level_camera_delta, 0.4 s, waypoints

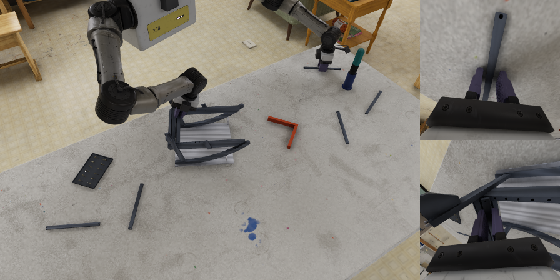R -140 925 908, -39 92 -2, 92 39 5, 11. L 549 1052 1343, 1 100 -1, -12 -1 -99, 28. Base. Camera 1064, -2 77 64, 100 2 0

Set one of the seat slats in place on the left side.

R500500500499499499515 L500500500500500500472 B500500500
